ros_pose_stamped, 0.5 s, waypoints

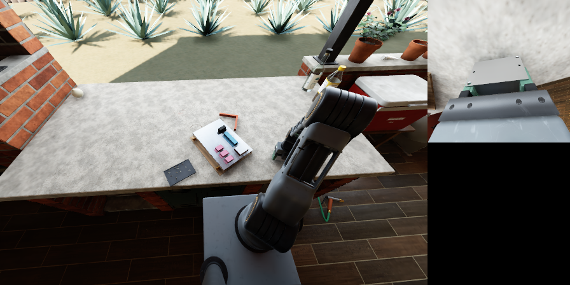R 382 -233 27, 0 0 -100, -32 -95 0, 56. Base. Head -4 54. Camera 13 161 716, 59 -4 -81, -7 -100 0
pose: {position: {x: 0.3820, y: -0.2330, z: 0.0271}, orientation: {x: -0.987, y: 0.162, z: 0.000, w: 0.001}}
gripper: {position: 0.0556}
base: {forward: 0.0000, left: 0.0000, turn_left: 0.000}
head: {pan: -0.069, tilt: 0.943}

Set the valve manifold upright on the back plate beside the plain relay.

pose: {position: {x: 0.3814, y: -0.2365, z: 0.0234}, orientation: {x: -0.998, y: -0.056, z: 0.001, w: 0.002}}
gripper: {position: 0.0456}
head: {pan: -0.071, tilt: 0.943}
